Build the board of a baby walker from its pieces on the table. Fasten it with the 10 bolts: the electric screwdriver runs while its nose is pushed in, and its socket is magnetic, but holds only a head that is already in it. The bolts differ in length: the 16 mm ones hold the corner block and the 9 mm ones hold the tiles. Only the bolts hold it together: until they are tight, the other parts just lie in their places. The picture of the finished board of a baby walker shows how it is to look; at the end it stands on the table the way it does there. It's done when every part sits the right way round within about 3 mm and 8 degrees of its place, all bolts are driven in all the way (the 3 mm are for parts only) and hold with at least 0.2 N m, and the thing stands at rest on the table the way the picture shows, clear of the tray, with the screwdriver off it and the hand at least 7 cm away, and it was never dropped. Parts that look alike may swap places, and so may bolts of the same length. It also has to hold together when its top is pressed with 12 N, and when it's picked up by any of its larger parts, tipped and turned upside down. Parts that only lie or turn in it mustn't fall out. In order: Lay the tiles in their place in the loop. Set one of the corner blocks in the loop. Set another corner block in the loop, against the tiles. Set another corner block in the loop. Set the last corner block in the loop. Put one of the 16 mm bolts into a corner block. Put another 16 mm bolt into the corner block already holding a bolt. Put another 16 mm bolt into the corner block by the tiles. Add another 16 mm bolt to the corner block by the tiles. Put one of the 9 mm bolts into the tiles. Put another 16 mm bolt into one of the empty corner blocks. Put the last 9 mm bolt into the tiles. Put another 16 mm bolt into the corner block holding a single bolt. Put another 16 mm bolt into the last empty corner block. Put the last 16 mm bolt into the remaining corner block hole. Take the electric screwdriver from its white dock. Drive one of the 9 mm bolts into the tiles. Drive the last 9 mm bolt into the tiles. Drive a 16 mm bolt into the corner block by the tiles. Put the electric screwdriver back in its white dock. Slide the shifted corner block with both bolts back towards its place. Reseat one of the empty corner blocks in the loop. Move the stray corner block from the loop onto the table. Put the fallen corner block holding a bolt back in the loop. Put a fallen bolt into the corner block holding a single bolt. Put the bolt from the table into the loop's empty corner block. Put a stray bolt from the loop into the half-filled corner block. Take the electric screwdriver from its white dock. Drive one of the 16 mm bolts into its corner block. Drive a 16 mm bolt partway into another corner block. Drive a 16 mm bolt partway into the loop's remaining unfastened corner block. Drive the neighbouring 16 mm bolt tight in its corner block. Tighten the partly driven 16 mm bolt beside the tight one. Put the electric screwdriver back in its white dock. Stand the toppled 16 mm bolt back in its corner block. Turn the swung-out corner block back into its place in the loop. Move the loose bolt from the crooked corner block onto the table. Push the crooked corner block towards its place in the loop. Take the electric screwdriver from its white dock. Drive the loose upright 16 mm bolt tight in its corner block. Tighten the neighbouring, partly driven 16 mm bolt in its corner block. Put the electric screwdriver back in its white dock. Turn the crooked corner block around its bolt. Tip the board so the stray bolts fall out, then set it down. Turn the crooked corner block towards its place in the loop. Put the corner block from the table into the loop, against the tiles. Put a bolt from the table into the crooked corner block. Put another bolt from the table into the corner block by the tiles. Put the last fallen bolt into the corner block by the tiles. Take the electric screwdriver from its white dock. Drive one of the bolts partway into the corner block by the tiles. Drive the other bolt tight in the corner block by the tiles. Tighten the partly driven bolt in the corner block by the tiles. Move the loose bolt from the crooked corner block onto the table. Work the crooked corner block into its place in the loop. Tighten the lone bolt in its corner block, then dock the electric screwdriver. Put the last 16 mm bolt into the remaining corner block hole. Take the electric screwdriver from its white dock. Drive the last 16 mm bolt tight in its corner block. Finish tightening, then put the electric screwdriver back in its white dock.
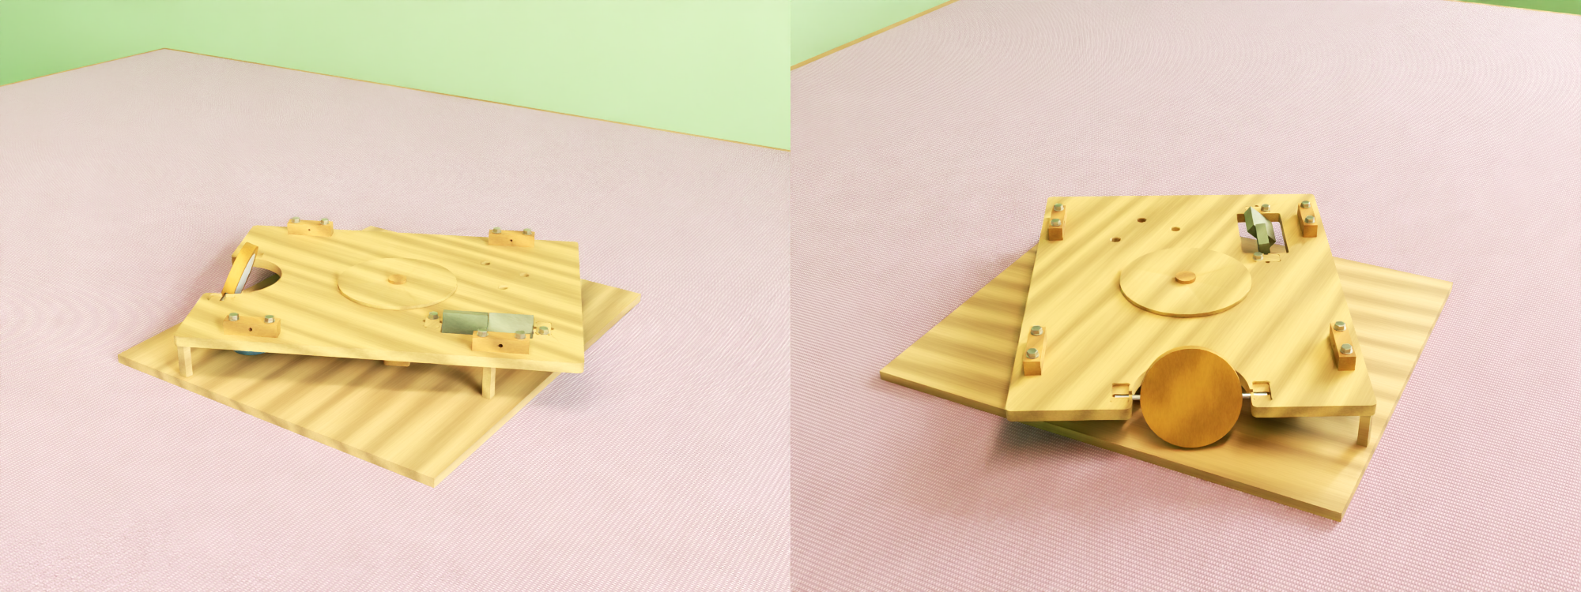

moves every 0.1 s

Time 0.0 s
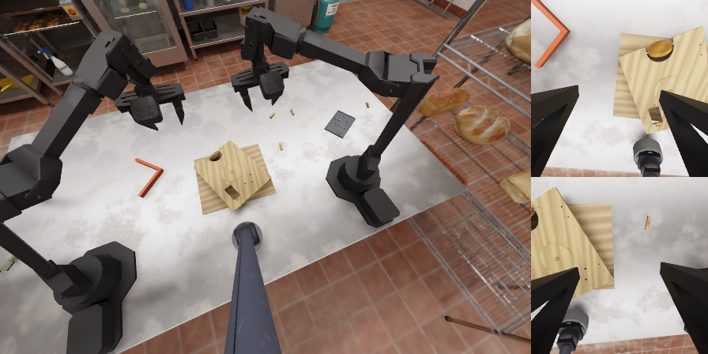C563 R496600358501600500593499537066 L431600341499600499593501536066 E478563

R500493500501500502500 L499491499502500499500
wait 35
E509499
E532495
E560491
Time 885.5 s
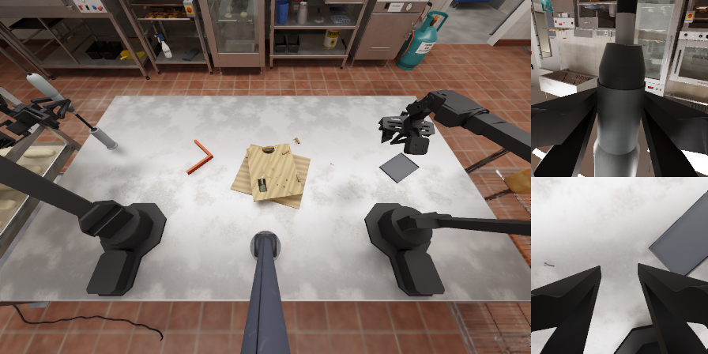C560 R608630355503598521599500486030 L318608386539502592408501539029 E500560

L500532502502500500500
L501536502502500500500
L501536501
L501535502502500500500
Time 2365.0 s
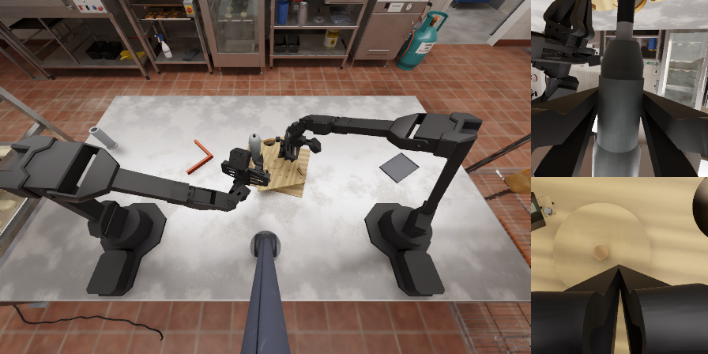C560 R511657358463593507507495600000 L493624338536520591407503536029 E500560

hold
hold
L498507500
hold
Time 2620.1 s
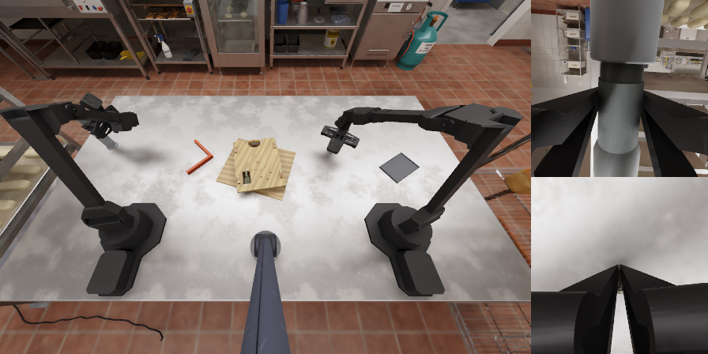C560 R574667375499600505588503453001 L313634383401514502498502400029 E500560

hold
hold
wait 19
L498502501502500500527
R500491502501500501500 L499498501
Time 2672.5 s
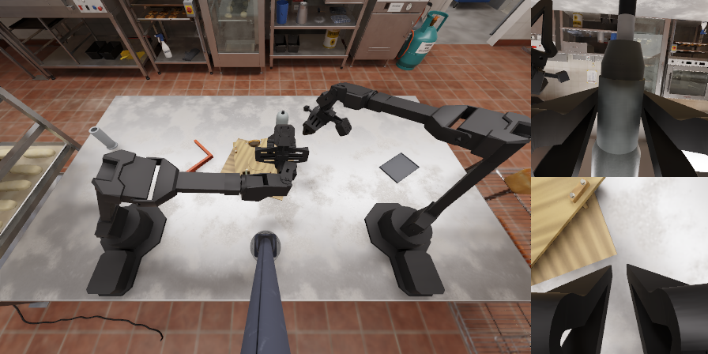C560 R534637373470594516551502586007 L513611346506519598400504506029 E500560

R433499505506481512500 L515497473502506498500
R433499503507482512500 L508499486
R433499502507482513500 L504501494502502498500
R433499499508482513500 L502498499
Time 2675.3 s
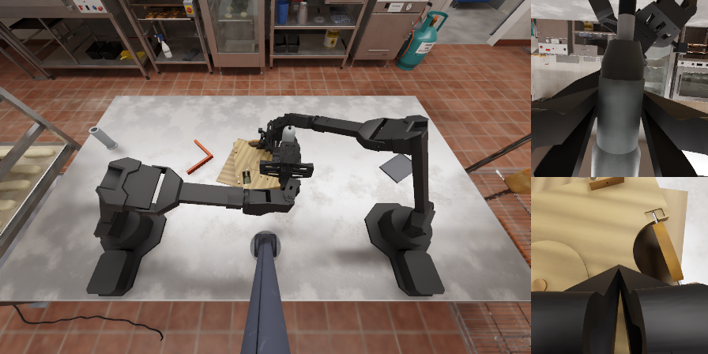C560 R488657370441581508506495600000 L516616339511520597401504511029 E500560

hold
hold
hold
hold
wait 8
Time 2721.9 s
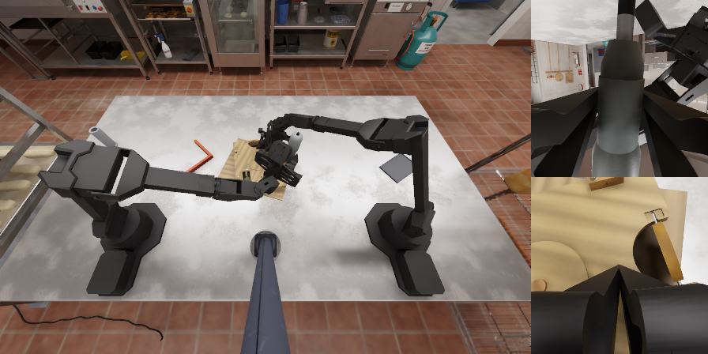C560 R488657370441580508506495600000 L522621336558524578420494560029 E500560

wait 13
L500490502
hold
L500491502
L500491502
L500492502
hold
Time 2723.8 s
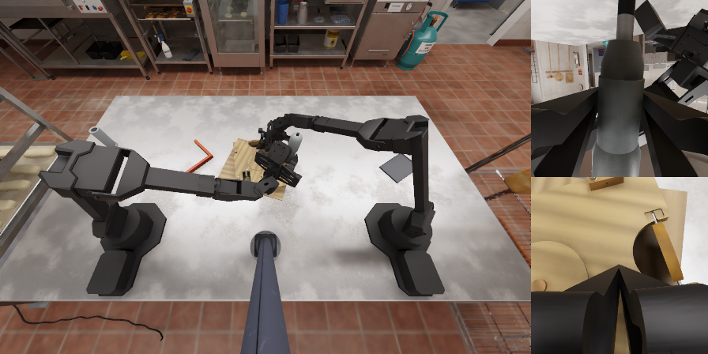C560 R488657370441580508506495600000 L522621336558524578420495560029 E500560

L499492503
L499492503
L500492502
L500492502
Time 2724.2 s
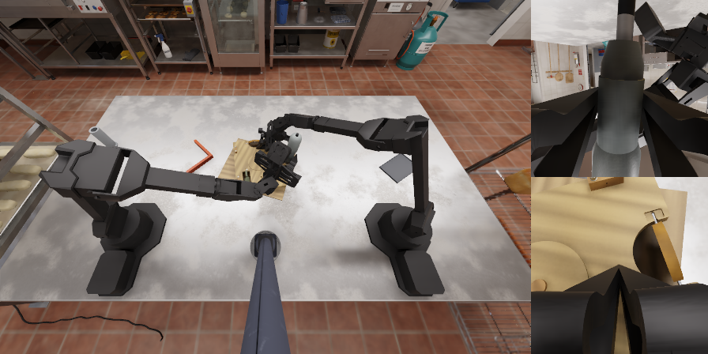C560 R488657370441580508506495600000 L522622337558524578420495560029 E500560

hold
hold
hold
hold
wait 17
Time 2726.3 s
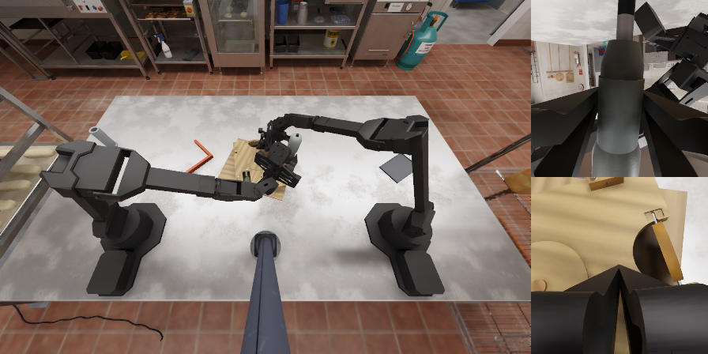C560 R488657370441580508506495600000 L522622336558523578421494561029 E500560

hold
hold
hold
hold
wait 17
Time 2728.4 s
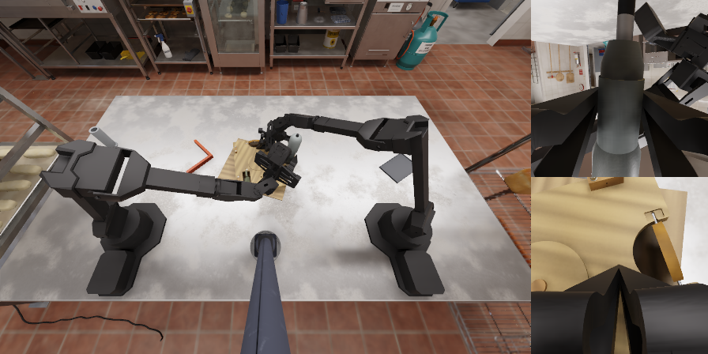C560 R488657370441580508506495600000 L522622336558523578421494561029 E500560

hold
hold
hold
hold
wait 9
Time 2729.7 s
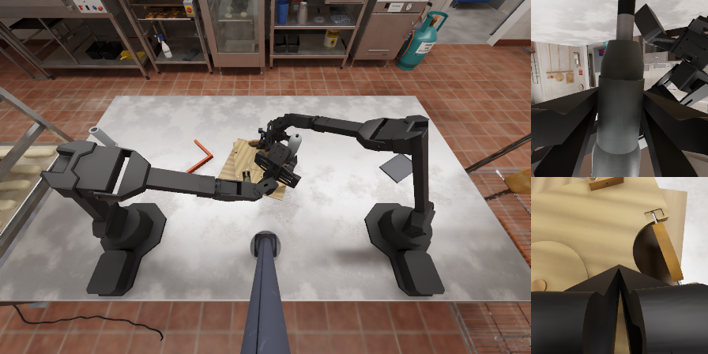C560 R488657370441580508506495600000 L522623336558524578421494561029 E500560

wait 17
L500491502501500498500
L499495501500500499500
L499499501
L498503500499499500500
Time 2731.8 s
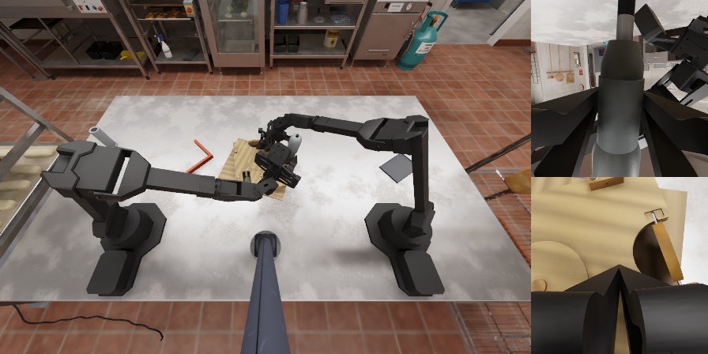C560 R488657370441580508506495600000 L522623336558524578421494561029 E500560

L498506500
L497510501498499500500
L497511501498499501500
hold
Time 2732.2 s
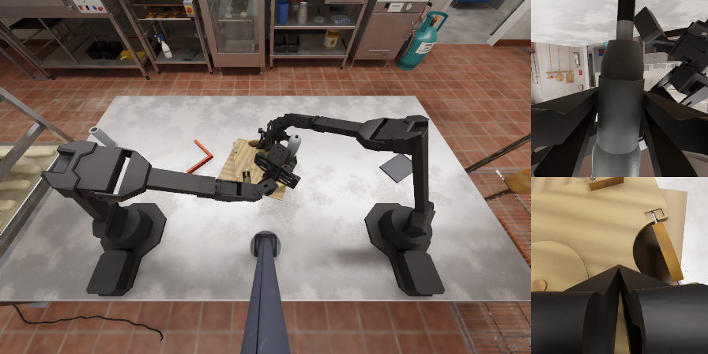C560 R488657370441580508506495600000 L522624336558524578421494560029 E500560

L498506500498499500500
L497498500498499499500
L497493500498499498500
L497492500
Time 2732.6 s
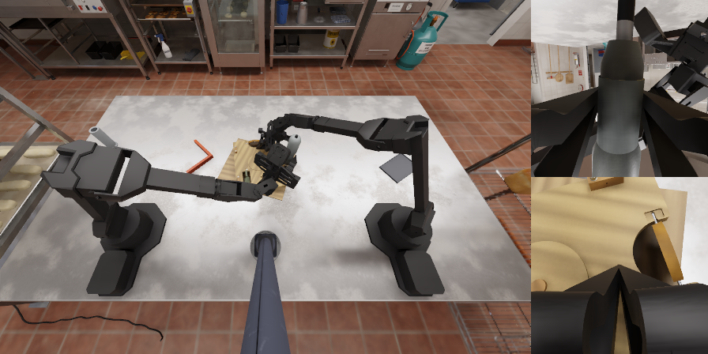C560 R488657370441580508506495600000 L521623337557524578420494560029 E500560

L497493499
L497494498499500497500
hold
L497494498499500498500
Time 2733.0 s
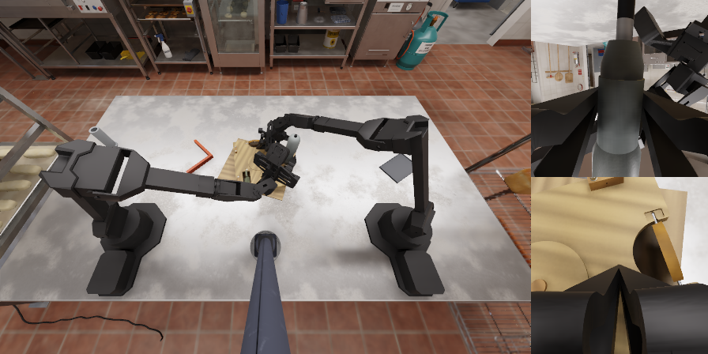C560 R488657370441580508506495600000 L521623337558524578420495560029 E500560

L498498498499500499500
L499506497499500501500
L499510497499500502500
L500511497
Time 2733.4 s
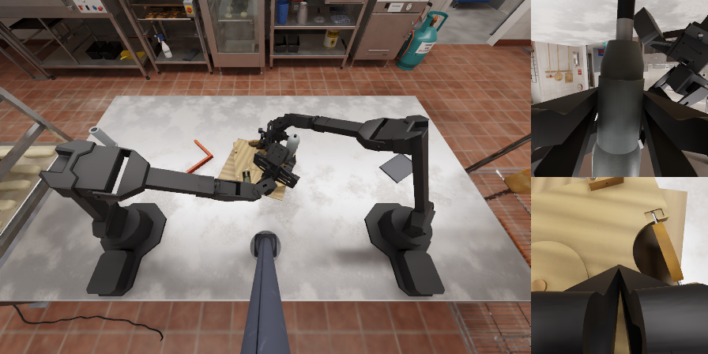C560 R488657370441580508506495600000 L521624337557524578420495560029 E500560

L499511498
L499510498
hold
hold
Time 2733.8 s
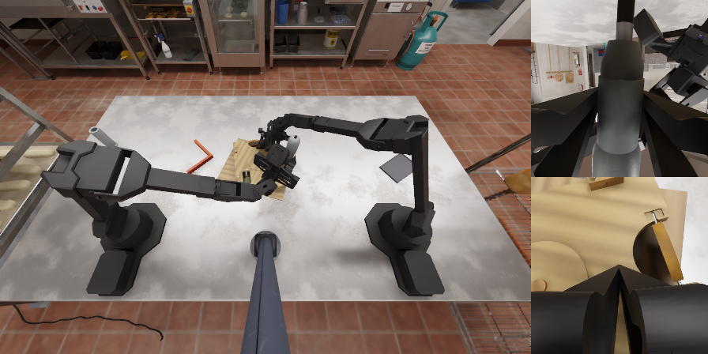C560 R488657370441580508506495600000 L521624336558524578420494560029 E500560

hold
hold
hold
hold
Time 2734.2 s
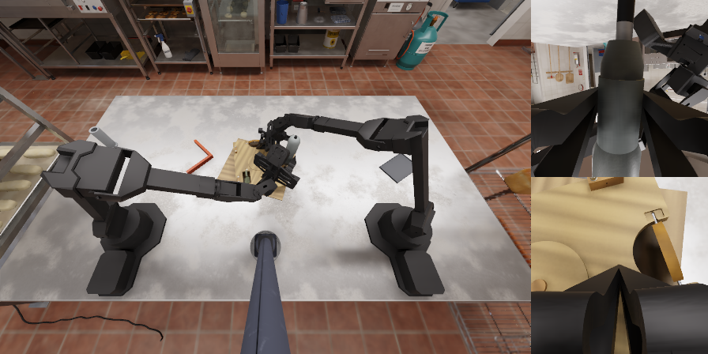C560 R488657370441580508506495600000 L521624336558524578421494560029 E500560

hold
L498509499
hold
hold
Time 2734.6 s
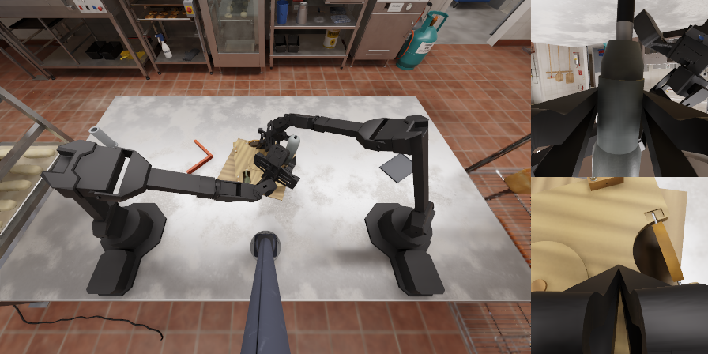C560 R488657370441580508506495600000 L521624336558524578420494560029 E500560

hold
hold
hold
hold
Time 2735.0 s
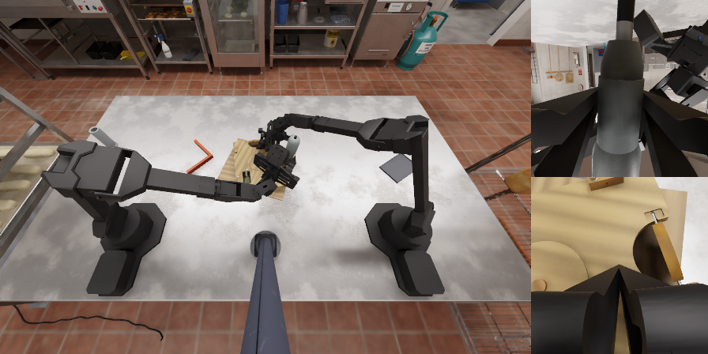C560 R488657370441580508506495600000 L521625337558524578420494560029 E500560

hold
L499506499
L500504500498500500500
L501503500
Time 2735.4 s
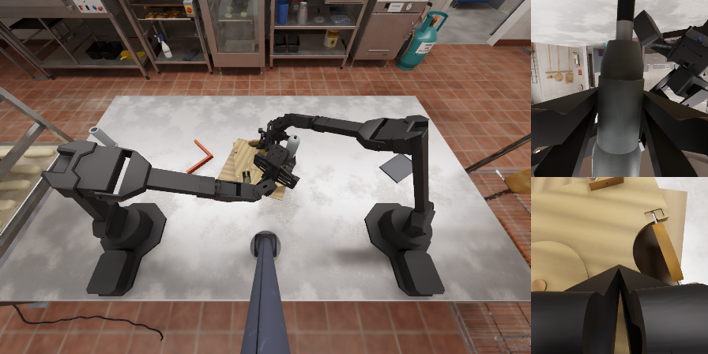C560 R488657370441580508506495600000 L521625337558524578420495560029 E500560

hold
hold
L501503499
L501503499498499499500
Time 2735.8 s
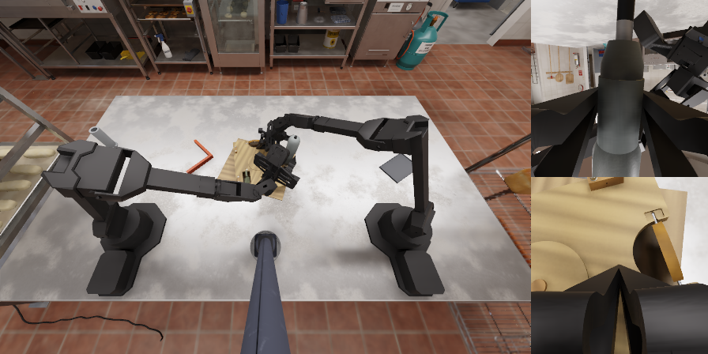C560 R488657370441580508506495600000 L521625337558524578421494560029 E500560

hold
L500506499498499500500
L498508499
hold
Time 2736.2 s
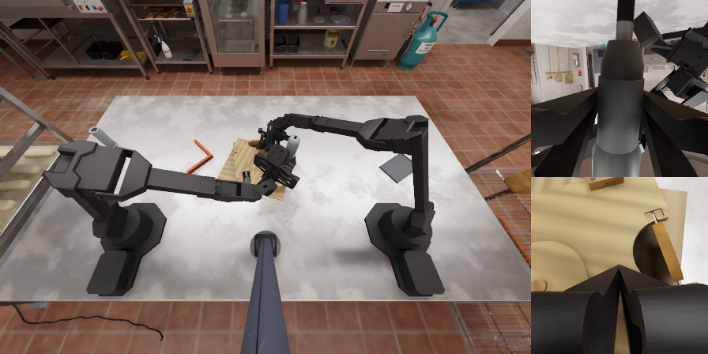C560 R488657370441580508506495600000 L521625337557524578420495560029 E500560

L498508498499500501500
L498509499
hold
hold
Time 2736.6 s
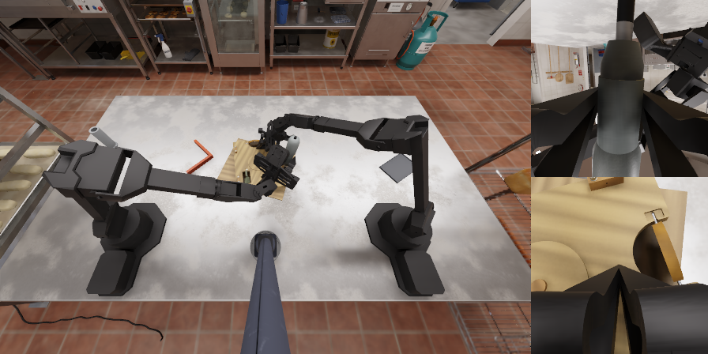C560 R488657370441580508506495600000 L521625337558524578420494560029 E500560

hold
L499508500498499501500
hold
hold
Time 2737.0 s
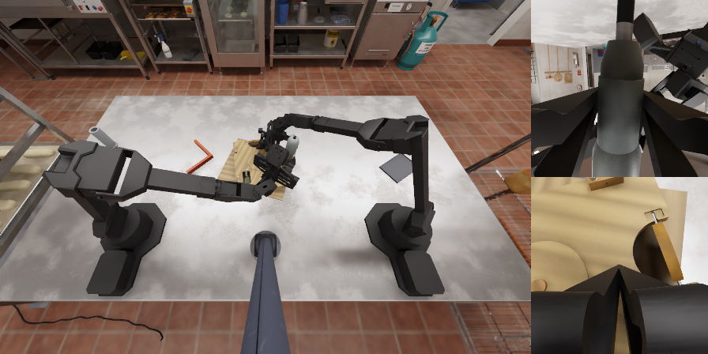C560 R488657370441580508506495600000 L521625337557524578420495560029 E500560

hold
L500508499
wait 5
L499508499
hold
L499509499
hold
hold
hold
hold
L500509499
hold
hold
hold
hold
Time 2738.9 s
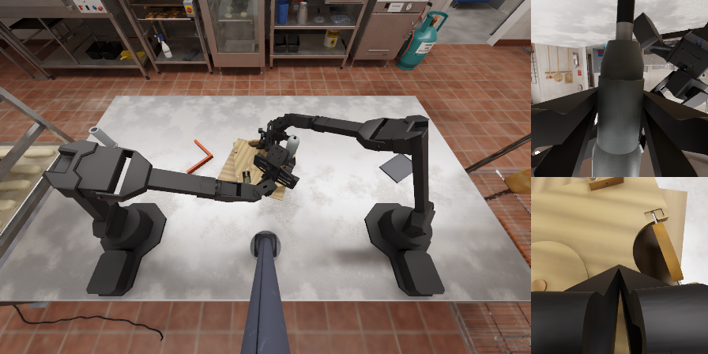C560 R488657370441580508506495600000 L521625337557524578420495560029 E500560

hold
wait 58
L499498500499500499500
L499478502500500495500
L499466503501500493500
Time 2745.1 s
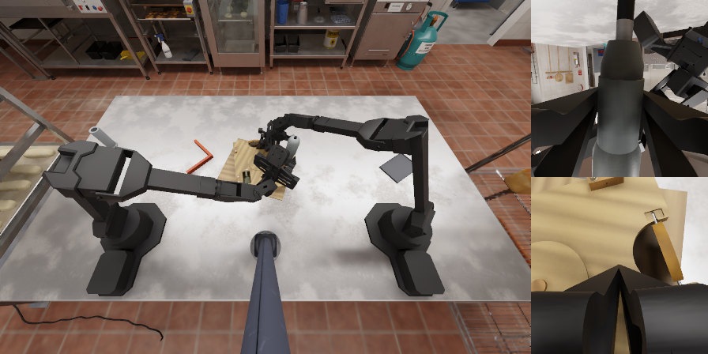C560 R488657370441580508506495600000 L521624337558524578420494560029 E500560

L499461503501500493500
L500459502502500493500
L500456501
L500452500
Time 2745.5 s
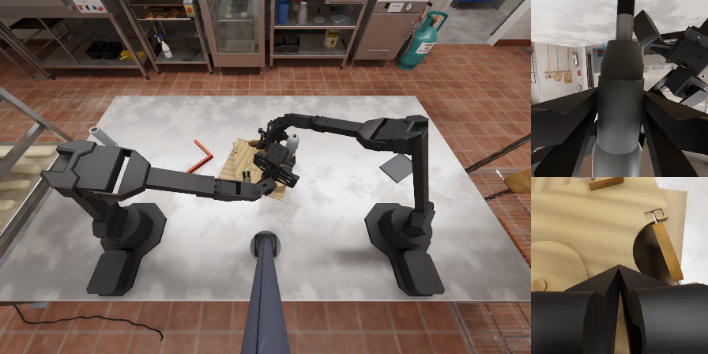C560 R488657370441580508506495600000 L521624337557524578420496560029 E500560

L500450499
L500447499
L500450499
L500456499501500493500
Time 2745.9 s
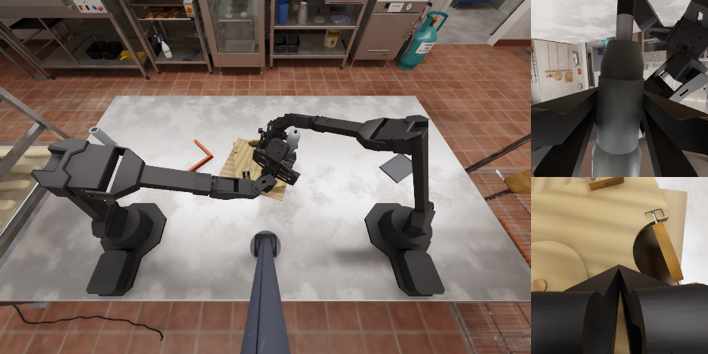C560 R488657370441580508506495600000 L521619337557523579420494560029 E500560

L501457499
L501457499
hold
L500463499501501493500
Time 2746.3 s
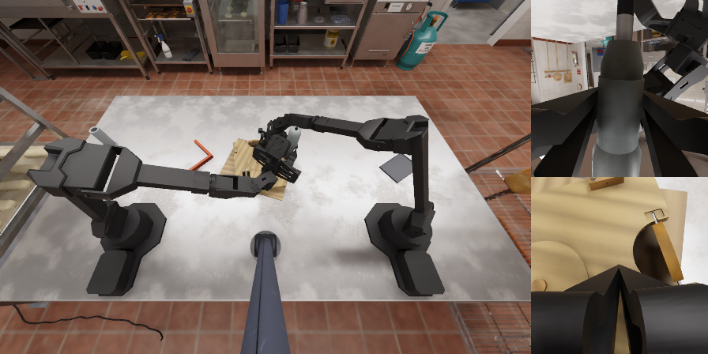C560 R488657370441580508506495600000 L521616337557524579420494560029 E500560

hold
hold
hold
hold
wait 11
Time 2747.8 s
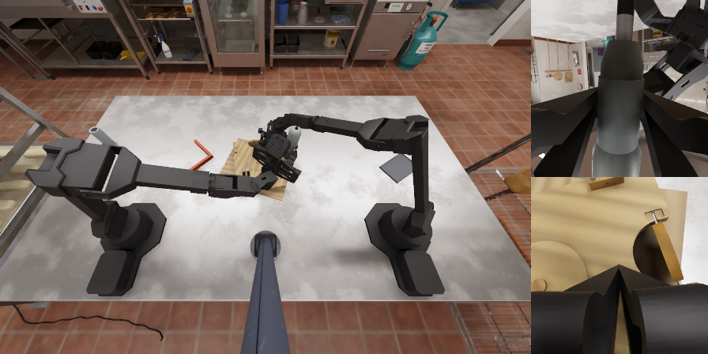C560 R488657370441580508506495600000 L521616337558524578420495560029 E500560

hold
hold
hold
hold
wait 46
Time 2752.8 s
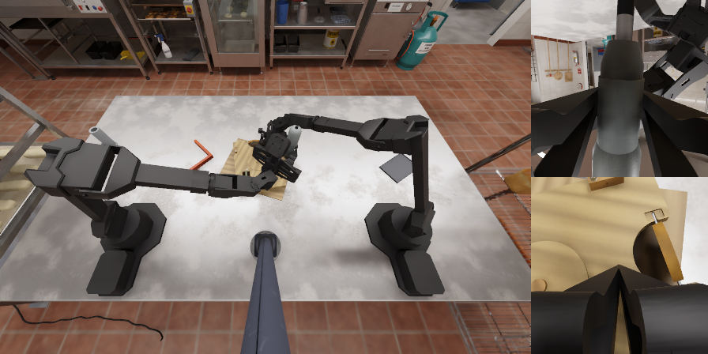C560 R488657370441580508506495600000 L521615337558523578420495560029 E500560

hold
hold
hold
hold
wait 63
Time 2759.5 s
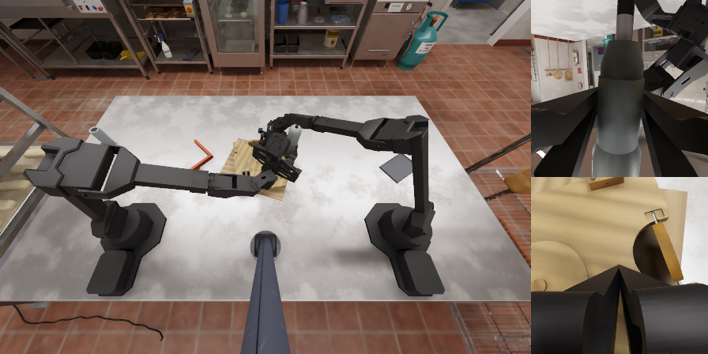C560 R488657370441580508506495600000 L521615337558523578420496560029 E500560

hold
hold
hold
hold
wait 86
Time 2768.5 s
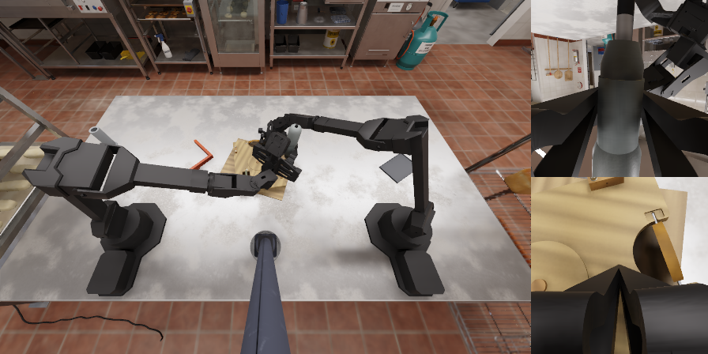C560 R488657370441580508506495600000 L521614337558523578420496560029 E500560

hold
hold
hold
hold
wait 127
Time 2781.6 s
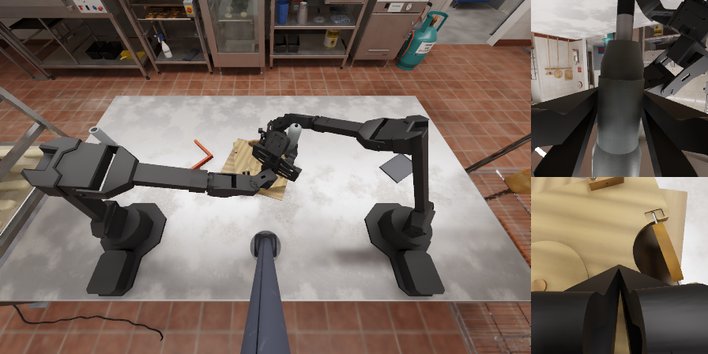C560 R488657370441580508506495600000 L521614337558523578420496560029 E500560

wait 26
L497475503501500494500
L494473506501500493500
L490473512501500491500
L487474518501499490500
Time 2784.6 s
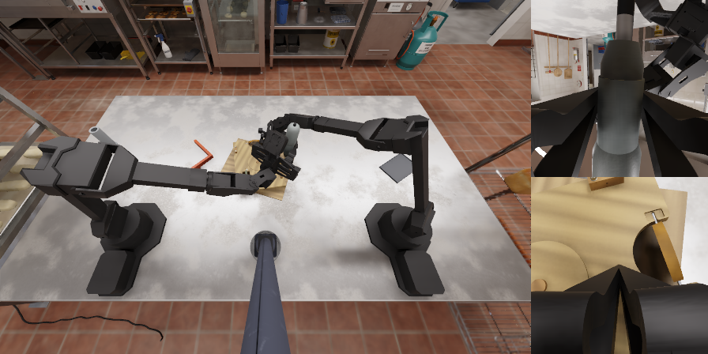C560 R488657370441580508506495600000 L520614338558522578420499560029 E500560

L489483519
L492496516501499494500
L496500509
L498500504502500498500
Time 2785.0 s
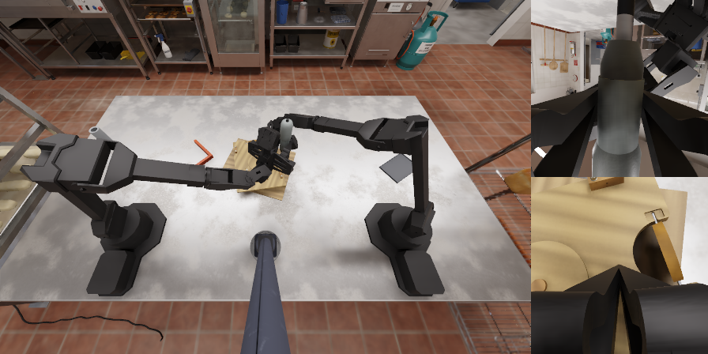C560 R488657370441580508506495600000 L517616343558520579419504559029 E500560

L500499501
hold
hold
hold
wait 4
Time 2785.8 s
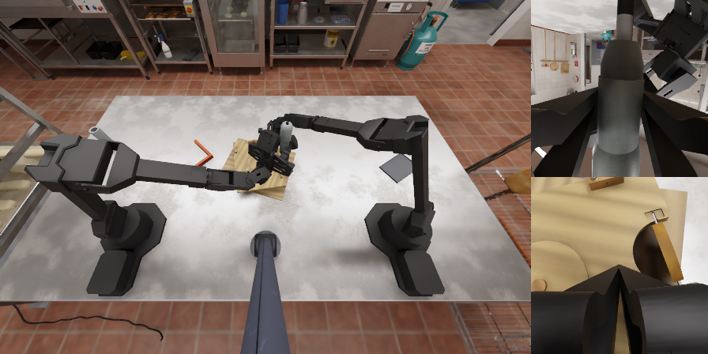C560 R488657370441580508506495600000 L517618343558520579419503559029 E500560

hold
hold
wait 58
L501489500
L501492499
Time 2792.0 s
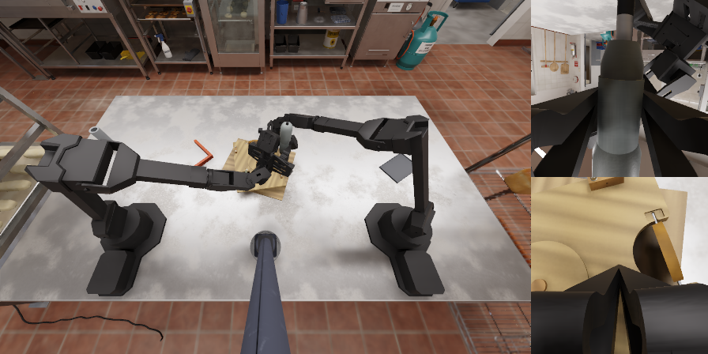C560 R488657370441580508506495600000 L517618343558520579419502559029 E500560

L501495499
L501497498
L501497498
L501496498
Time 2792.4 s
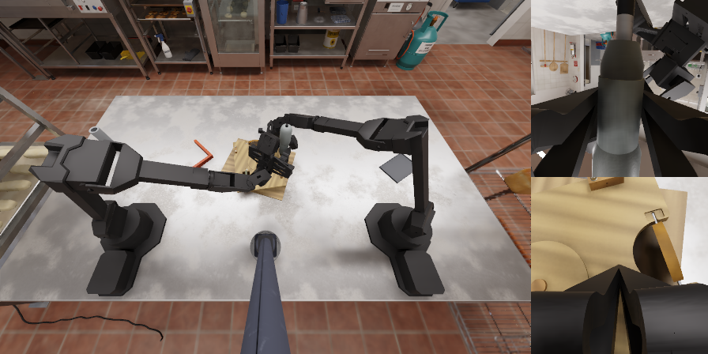C560 R488657370441580508506495600000 L517621343558520579419503558029 E500560

L500495499
L500494499
L500493499
L501493499
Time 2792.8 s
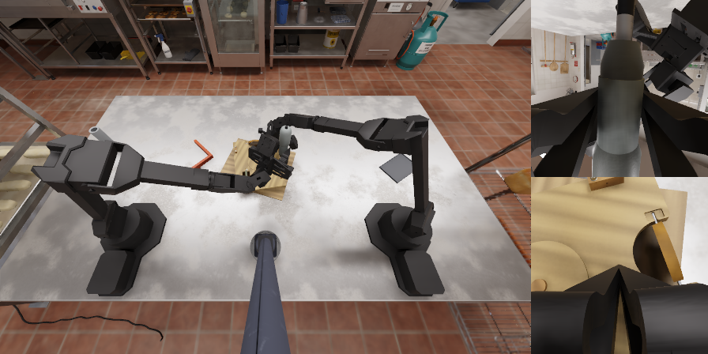C560 R488657370441580508506495600000 L517622343558520579419503559029 E500560

hold
L501492499
hold
hold
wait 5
